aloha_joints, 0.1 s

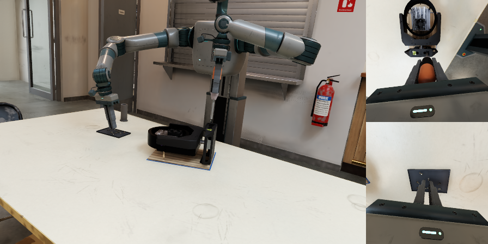R joints 78 32 -105 74 -81 70 40, 645 -216 40, -18 13 -98, -2 -99 -13, 12. L joints 82 55 -71 116 -89 102 3, 541 299 301, 1 -2 -100, -84 -54 0, 35. Torso joints 760. Base. Camera 1597 917 475, -78 -57 -26, -60 79 8
[1.427, 0.952, -1.244, 2.019, -1.562, 1.780, 0.050, 0.28, 1.361, 0.563, -1.824, 1.288, -1.418, 1.215, 0.690, 0.09, 0.760, 0.000, 0.000, 0.000]

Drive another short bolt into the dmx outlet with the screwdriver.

[1.431, 0.954, -1.245, 2.020, -1.561, 1.788, 0.056, 0.20, 1.361, 0.563, -1.824, 1.289, -1.419, 1.215, 0.690, 0.09, 0.760, 0.000, 0.000, 0.000]
